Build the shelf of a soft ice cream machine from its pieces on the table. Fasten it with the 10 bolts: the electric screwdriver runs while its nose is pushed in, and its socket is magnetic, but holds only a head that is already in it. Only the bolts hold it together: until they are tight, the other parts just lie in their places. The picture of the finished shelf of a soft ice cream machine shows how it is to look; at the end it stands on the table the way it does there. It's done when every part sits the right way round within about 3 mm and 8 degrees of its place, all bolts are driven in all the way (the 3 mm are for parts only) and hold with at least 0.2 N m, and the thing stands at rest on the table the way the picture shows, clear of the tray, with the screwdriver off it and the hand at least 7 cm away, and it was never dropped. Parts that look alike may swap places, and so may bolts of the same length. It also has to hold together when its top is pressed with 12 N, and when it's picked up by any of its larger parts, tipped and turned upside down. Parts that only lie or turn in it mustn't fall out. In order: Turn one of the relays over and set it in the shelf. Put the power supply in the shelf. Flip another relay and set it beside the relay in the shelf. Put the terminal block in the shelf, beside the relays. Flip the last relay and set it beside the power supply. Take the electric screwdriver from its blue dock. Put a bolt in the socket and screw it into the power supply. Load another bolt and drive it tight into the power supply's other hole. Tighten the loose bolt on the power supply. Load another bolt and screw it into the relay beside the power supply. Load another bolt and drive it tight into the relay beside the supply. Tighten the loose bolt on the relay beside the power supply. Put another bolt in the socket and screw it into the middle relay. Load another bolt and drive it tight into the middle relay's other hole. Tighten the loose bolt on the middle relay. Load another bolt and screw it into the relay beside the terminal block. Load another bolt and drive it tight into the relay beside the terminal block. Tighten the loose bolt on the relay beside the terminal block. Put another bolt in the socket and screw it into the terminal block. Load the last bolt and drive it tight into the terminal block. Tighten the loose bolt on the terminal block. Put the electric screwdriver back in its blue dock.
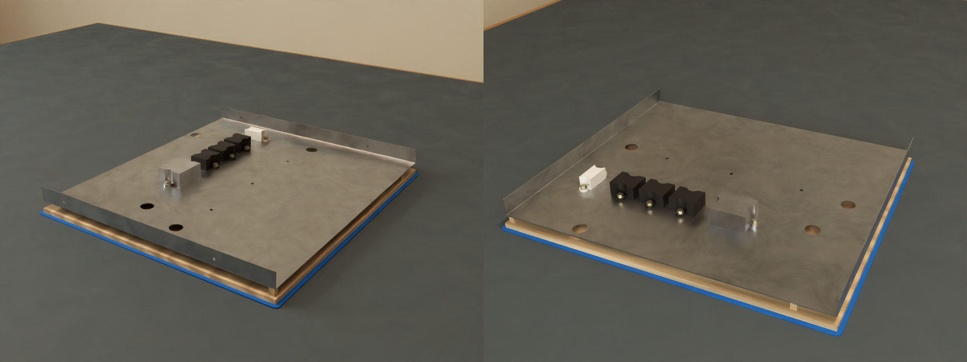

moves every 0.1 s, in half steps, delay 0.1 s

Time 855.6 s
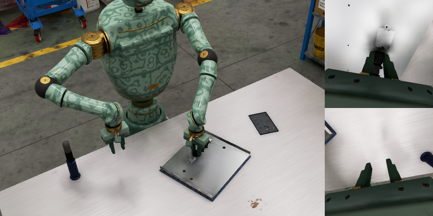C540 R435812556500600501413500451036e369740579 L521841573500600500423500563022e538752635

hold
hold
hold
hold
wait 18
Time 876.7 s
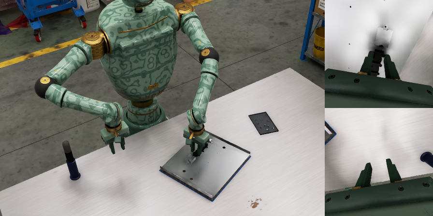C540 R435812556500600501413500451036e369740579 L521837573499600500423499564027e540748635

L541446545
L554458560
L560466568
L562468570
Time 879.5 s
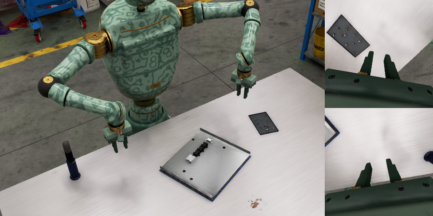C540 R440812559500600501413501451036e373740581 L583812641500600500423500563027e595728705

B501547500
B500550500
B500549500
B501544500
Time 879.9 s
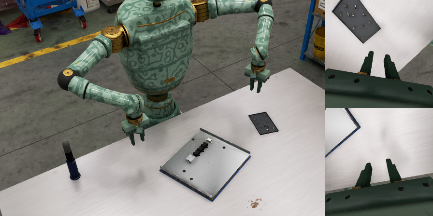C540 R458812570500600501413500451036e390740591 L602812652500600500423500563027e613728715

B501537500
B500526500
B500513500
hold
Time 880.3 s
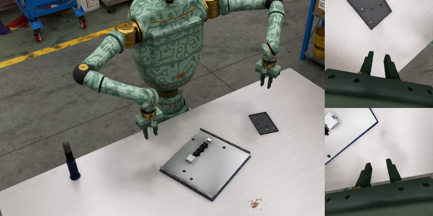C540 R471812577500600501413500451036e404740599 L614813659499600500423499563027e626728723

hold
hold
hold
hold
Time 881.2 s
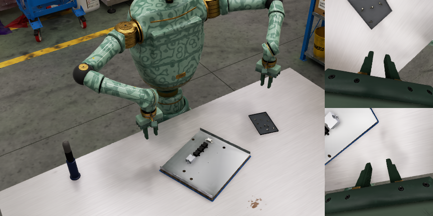C540 R471812577500600501413500451036e405740599 L614812659500600500423500563027e627728724

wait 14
R500498500500500500516 L500500500500500500495
R492494497500498500500 L498500498500510500500
R482488495500494500500 L498502494500524500495
R461478487500486500500 L497506490500544500500
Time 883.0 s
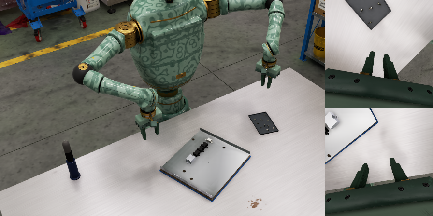C540 R470811576500600501414500449052e404740600 L614813658500600500426500568017e627728723

R439466482500478500500 L497510486500564500495
R425456479500474500500 L497512484500574500500
R419454477500472500500 L497512484500574500500
R417454475500470500500 L497512482498574500500e496494474
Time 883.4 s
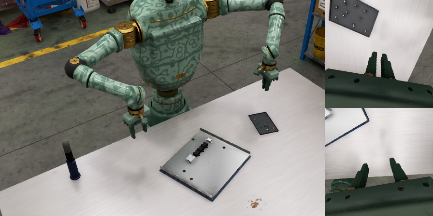C540 R456803572500600501424501436052e395736605 L613815655500600501467499594012e627728719

R417454475500470502500 L497514482498576500500e497502478
R417458475500470502500 L497512482498576500500
R417464475500470502500 L497512484500576500503
R416464472500470502500 L497510484500576500500
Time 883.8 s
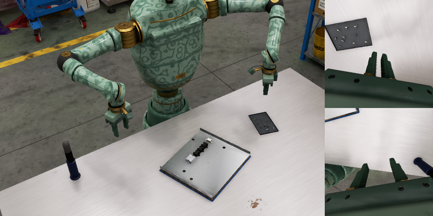C540 R438794566500600500440501420052e386734615 L613818651500600500524500597012e626729714

R414466472500470500500 L497512484500574500495
R414468472500470500500 L497512484500576500500
R412470472500470502500 L497512482498576500500
R410474472500470502500 L497512482498576500500
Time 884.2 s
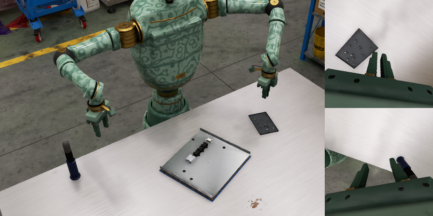C540 R419787560501600500460501408052e381733621 L612821647500600501573500568009e625729708

R410476472500470502500 L497512482500574500500e495512482
R410480472500470502500 L497512482500574500500
R412480470500470502500 L497512482498576500500
R414484472500472502500 L497514482498576500500
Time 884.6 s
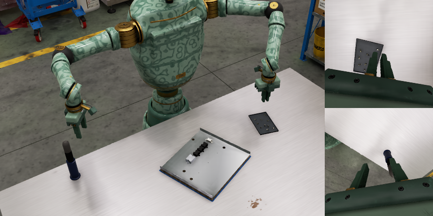C540 R401782555501600500480501402052e379733623 L612823643500600501597500524009e624731704

R419486475500474502500 L497514484500576500500
R443500482498480502500 L497512484500576500500
R474516492498490502500 L497512484500574500500
R492516497 L497512484500574500500
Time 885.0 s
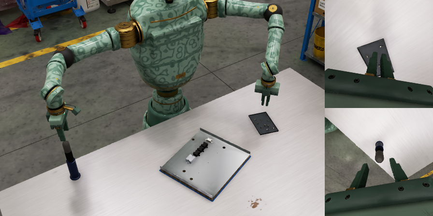C540 R384781550501600500499500400052e381732621 L611827639500600500592500460009e622732699

L497512482500576500500
L497512482498576500500
L497512484498576500500
L497512486500576500500e495520490
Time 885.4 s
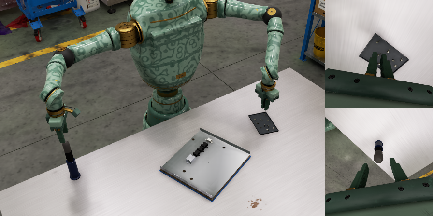C540 R384782549500600500499500400052e381733621 L610830635500600500555500416009e620733694

L499512482500576500500
L499518482500574500500
L497524482500572500500
L497528488500552500500
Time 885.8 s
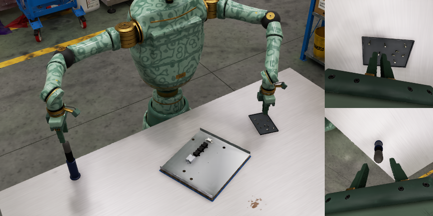C540 R384782549500600500499500400052e381733621 L610834631500600500500500400009e618737691

L498530494500528500500
L500520498498512500500
L500508500
hold
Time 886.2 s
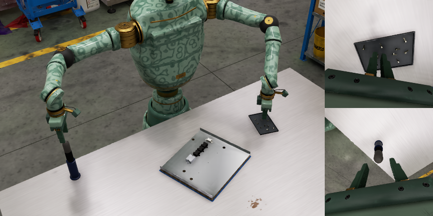C540 R384782549500600500499500400052e381733621 L610839629500600500480500402009e616741688

hold
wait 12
R498504502
R498516502
R498530502
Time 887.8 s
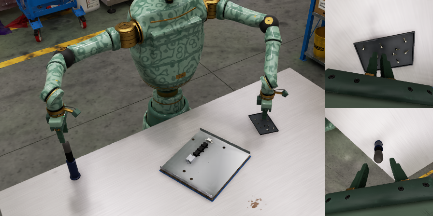C540 R384783549500600500499500400052e381733622 L610839629500600499481500402009e616741688

R500542502502498498500
R500552504
R500558502500500500500
R498560500
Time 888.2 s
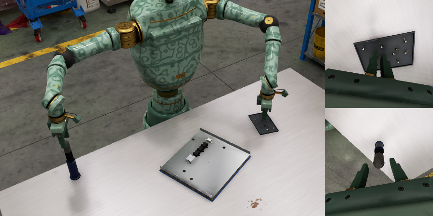C540 R384792550501600501500501400052e381733621 L610839629500600499481500402009e616741688

R498560498
R500554500
R500542502
R500526502
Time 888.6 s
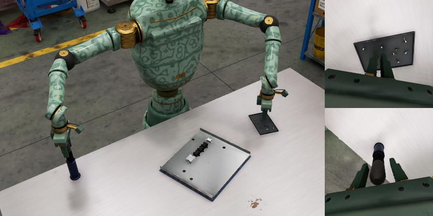C540 R384805549500600501500501400052e382735619 L610839629500600500481500402009e616741688

R500512502
hold
hold
R500498502500500500460
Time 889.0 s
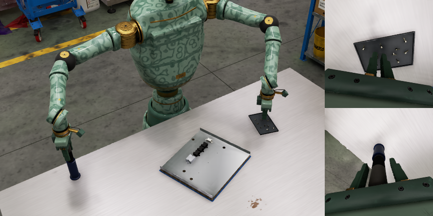C540 R384809549500600501500501400052e382736619 L610839629500600499481500402009e616741688

R500498502500500500460
R500498500500500500463
hold
hold
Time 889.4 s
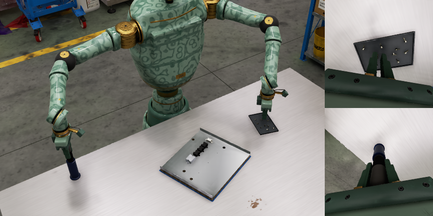C540 R384809550500600501500501400029e382736619 L610839629500600499480500402009e616741688

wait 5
R498498500498500500500
hold
hold
hold
R500498500
hold
hold
hold
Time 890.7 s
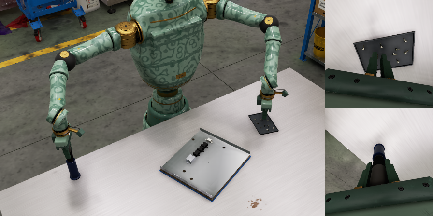C540 R384809550501600500500500400029e382736619 L610839629500600499481500402009e616741688

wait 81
L500504502
L498512502500498500500
L498516502
L498516502
L500512500
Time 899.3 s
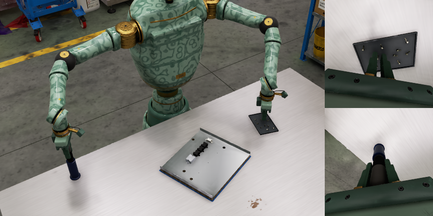C540 R384809550501600500500500400029e382736619 L609841630500600500481500402009e616742687

L500508500
L500506502
L500506502
hold
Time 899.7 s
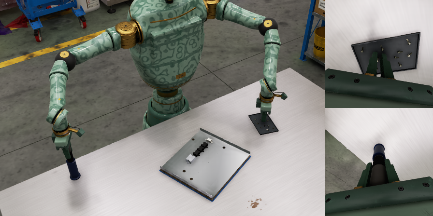C540 R384809550501600500500500400029e382736619 L609844630500600500481500402009e615744687

hold
L500498500502500500503
L500498500502500500503
L500500500500500500496
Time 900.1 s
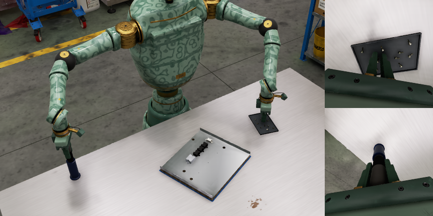C540 R384809550501600500500500400029e382736619 L609844630500600500481500402012e615744686

L500500500500500500494
hold
hold
hold
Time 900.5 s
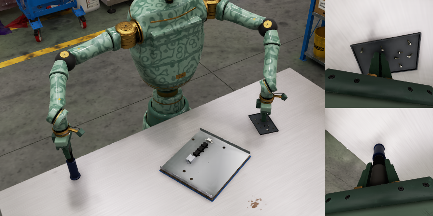C540 R384809550501600500500500400029e382736619 L609844629500600501481501402003e615745686

L500498502498500500495
hold
hold
L500500500
